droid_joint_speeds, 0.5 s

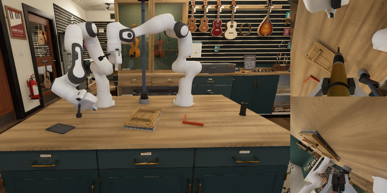R joints -42 19 31 138 37 61 -9, 464 -328 112, -27 72 -64, -58 -65 -49, 2. L joints 35 16 30 96 -8 70 1, 363 -196 359, 0 -1 -100, -91 -42 1, 31. Camera 1476 -18 463, -97 2 -26, 2 100 -1

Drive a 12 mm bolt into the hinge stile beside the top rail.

[0.04, 0.13, 0.03, 0.12, 0.44, 0.48, 0.82, 1.00, 0.05, 0.22, -0.02, -0.31, -0.09, 0.11, -0.02, 1.00]
